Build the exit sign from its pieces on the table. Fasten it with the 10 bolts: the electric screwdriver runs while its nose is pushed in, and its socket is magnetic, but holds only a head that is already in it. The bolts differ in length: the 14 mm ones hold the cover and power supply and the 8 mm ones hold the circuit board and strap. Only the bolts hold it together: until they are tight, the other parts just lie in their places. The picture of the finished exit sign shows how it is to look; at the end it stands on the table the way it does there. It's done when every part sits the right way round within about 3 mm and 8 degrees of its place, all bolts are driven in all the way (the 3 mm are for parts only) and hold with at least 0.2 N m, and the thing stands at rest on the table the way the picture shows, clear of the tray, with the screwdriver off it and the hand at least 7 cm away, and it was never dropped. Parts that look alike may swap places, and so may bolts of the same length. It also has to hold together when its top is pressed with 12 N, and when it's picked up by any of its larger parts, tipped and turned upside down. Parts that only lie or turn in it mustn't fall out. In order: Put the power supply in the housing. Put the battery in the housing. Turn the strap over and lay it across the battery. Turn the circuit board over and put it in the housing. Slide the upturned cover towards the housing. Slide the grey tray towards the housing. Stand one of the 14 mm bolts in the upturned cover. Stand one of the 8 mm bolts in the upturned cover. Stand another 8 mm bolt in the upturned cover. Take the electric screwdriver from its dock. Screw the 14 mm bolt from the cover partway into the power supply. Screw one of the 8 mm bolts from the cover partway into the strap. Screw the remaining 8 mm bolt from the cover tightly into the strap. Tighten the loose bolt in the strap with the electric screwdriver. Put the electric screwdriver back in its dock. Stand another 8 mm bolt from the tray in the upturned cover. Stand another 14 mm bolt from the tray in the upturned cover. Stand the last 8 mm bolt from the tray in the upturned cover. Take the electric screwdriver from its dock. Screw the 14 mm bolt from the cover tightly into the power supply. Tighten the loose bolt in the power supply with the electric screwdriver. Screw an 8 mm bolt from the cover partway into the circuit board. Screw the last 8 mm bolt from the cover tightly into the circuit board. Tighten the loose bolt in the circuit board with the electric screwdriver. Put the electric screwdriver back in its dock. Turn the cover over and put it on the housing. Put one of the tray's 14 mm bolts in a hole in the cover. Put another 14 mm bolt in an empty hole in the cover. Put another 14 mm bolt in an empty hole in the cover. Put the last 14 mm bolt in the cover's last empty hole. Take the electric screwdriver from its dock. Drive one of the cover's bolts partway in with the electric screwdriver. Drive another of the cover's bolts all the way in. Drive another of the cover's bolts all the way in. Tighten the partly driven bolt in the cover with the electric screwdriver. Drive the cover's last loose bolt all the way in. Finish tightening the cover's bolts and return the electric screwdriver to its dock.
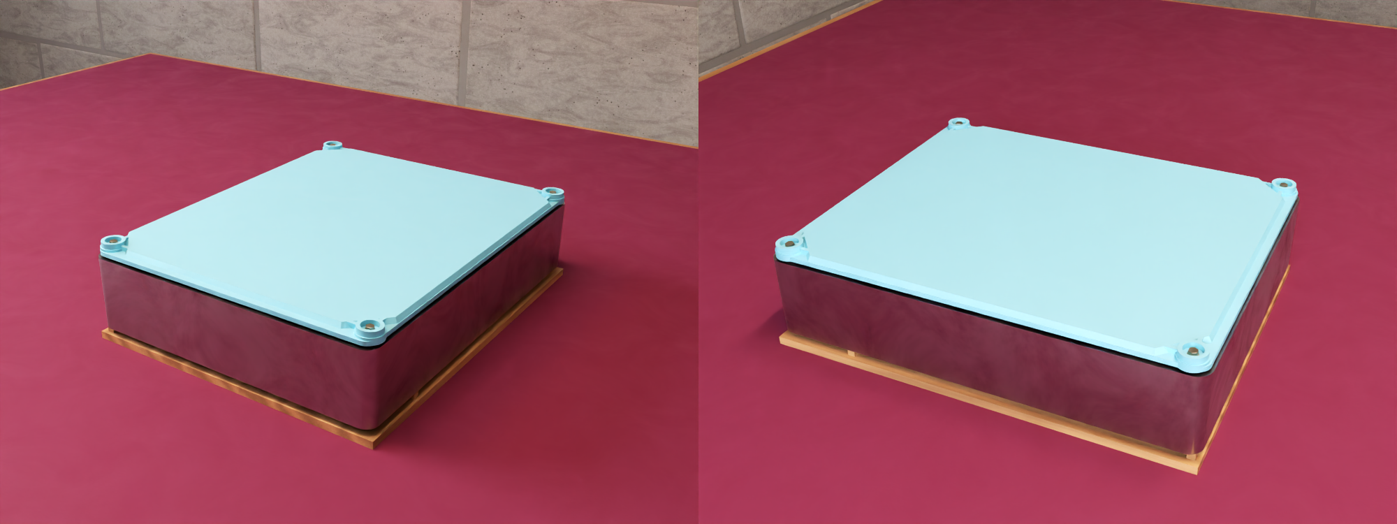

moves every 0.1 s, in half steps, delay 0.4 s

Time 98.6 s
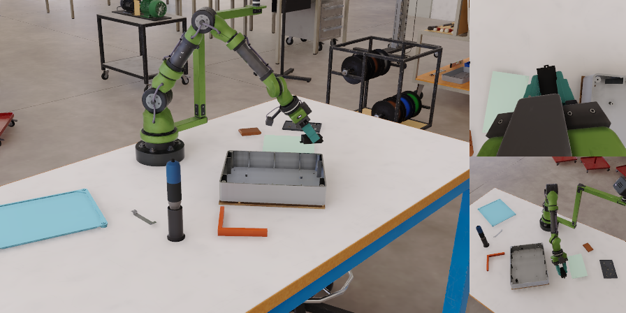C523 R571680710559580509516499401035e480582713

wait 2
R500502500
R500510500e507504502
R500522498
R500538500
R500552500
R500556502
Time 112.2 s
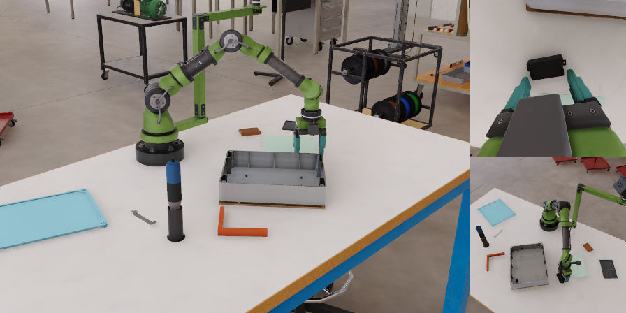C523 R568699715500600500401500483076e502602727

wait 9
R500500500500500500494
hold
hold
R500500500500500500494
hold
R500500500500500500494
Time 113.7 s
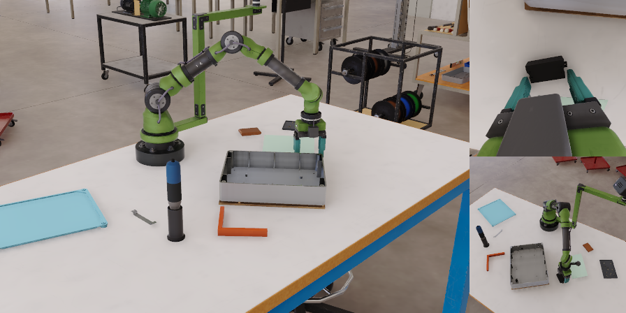C523 R568700714500600500401500483076e502603727

hold
R500500500500500500494
hold
hold
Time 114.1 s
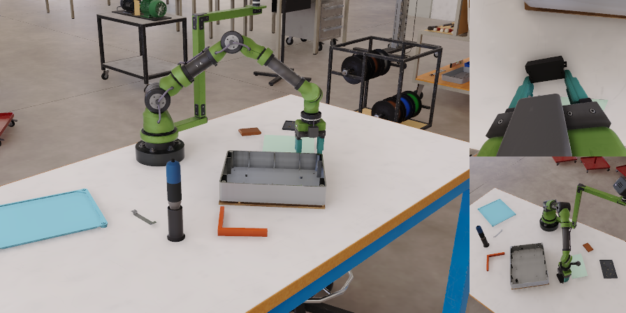C523 R568700714500600500401500483064e502603727

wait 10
R500490502
R500476502
R500450498
R499426494
R494418483500502500500
R487422464500504502500
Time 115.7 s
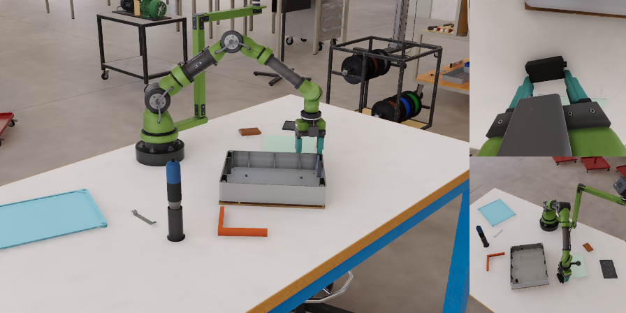C523 R568697715500600500401500483064e501602727

R477448438500506502500
R472480416500508500500
R468498401500510500500
R469498394500510500500
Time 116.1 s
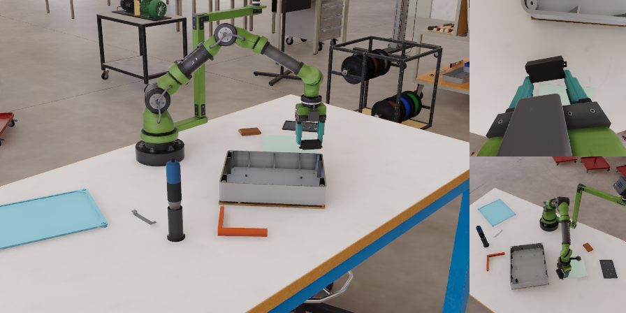C523 R567681710500600500401500485064e496595725

R467498395500510500500
R466500399500510500500
R466500399500510500500
R467498397498510500500
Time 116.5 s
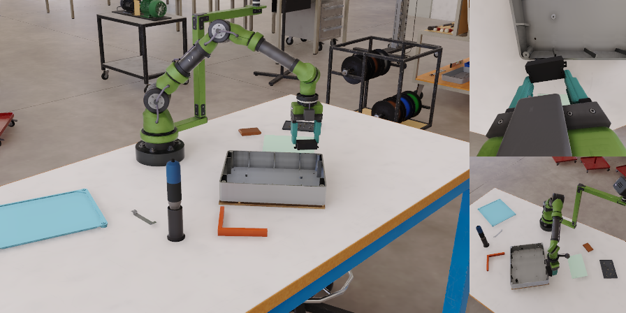C523 R560678690500600500400500492064e493592717

R469496396498510500500
R470498398500510500500
R472504402500510500500
R474514410500508500500
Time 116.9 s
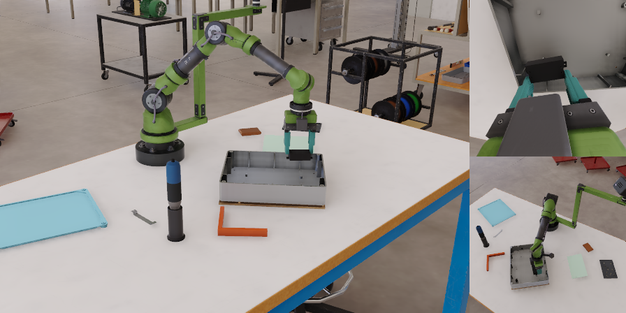C523 R553678668500600500400500499064e492592707

R480530433500506498500
R488552466
R493556489
R496546499498500500500
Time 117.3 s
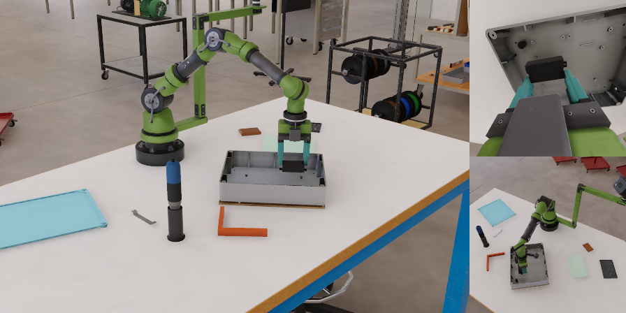C523 R546679647500600500400500506064e492597697

R498526500
hold
hold
hold
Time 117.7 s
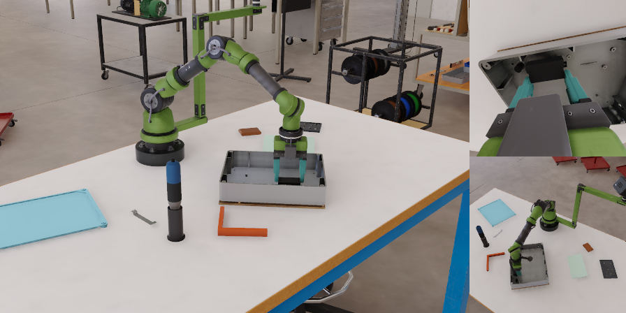C523 R544690642501600500400501508064e494601693

hold
hold
hold
hold
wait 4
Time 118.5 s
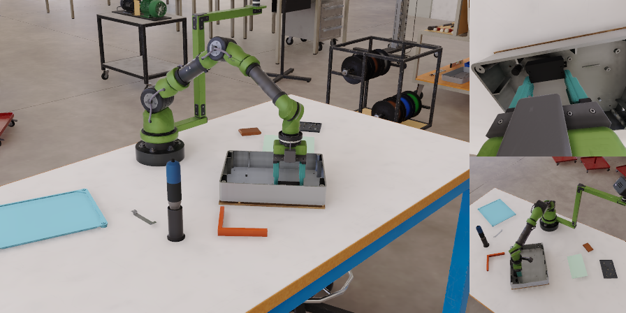C523 R544691642500600500400500508064e494601693

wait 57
R500502500
R501506498502500500500
R501512498
R501512498502500500500
R501512498
hold
hold
R500500500
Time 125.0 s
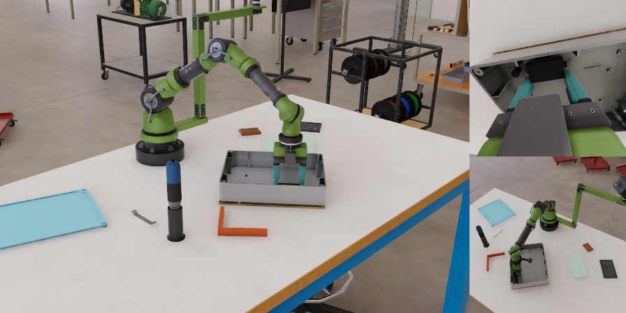C523 R545693642501600501400501508064e495602692

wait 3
R500502500
hold
R500502500
hold
hold
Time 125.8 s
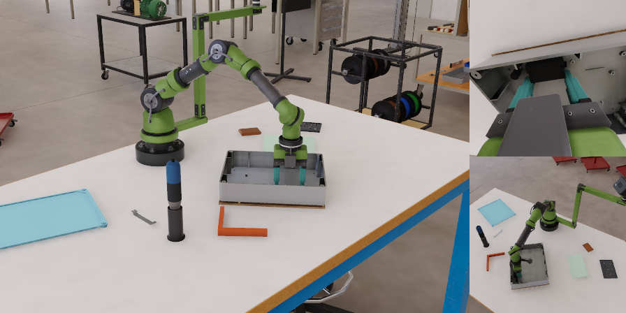C523 R545694642501600501400501508064e495603691

hold
hold
hold
hold
R498500499
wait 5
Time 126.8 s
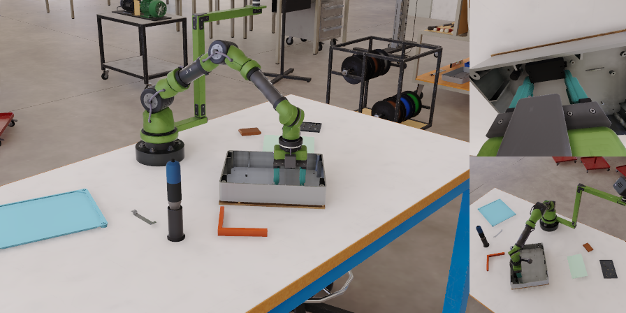C523 R544695642501600501400501508064e495603691

hold
hold
R502502501
hold
R500504500
R500504500
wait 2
R500504500502500500500
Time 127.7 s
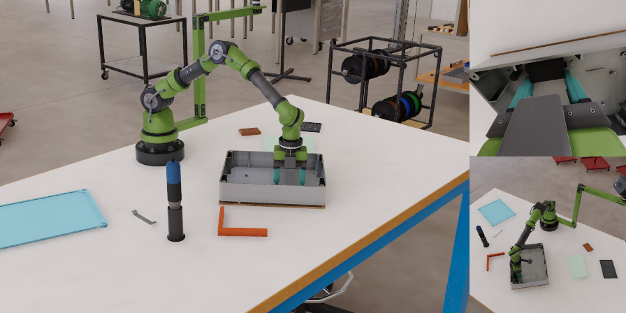C523 R545695642501600501400501508064e496603691

hold
R500500500500500500500
hold
hold
hold
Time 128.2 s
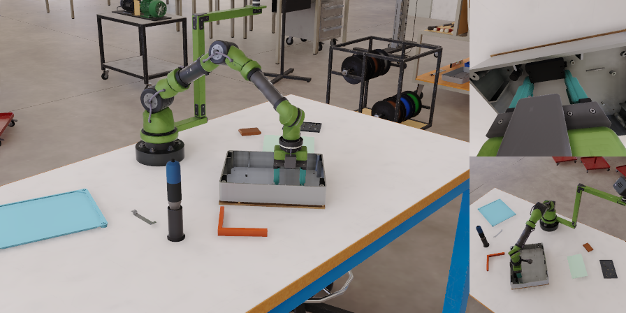C523 R545695642500600501400500508064e496604691

hold
hold
hold
R500500500500500500514
R500500500500500500505
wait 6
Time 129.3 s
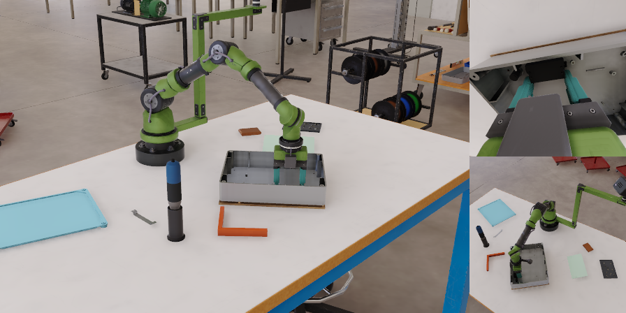C523 R545695642500600501400500508066e496603691

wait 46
R500490500
R500476500
R500456500
R500438500502500500525
R501436504
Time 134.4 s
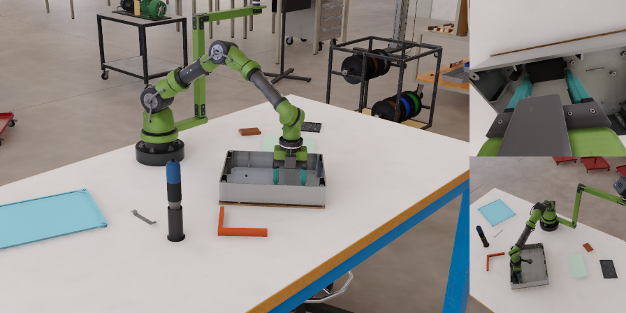C523 R545694642500600501400500508069e495603691

R501450512500500500500
R510470541500498500500
R517488572500496500500
R522500593500494502500
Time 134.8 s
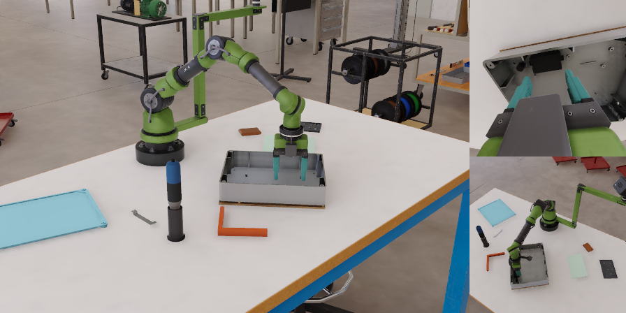C523 R545682642501600502400501508069e493599693

R524502601500494502500
R525502605500494500500
R525502605500494500500
R523500606500494500500
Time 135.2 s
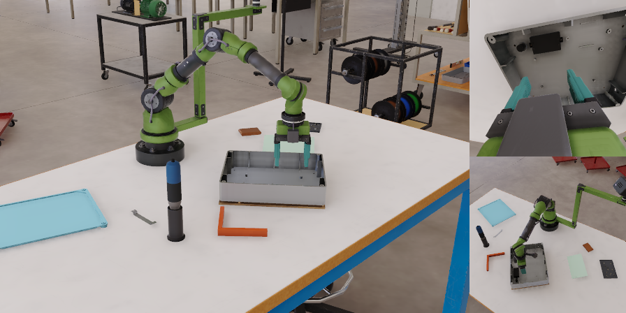C523 R548679656500600501400500505090e491594701

R517496605500494500500
R510496602500492500500
R504496602500492500500
R498496603500494500500
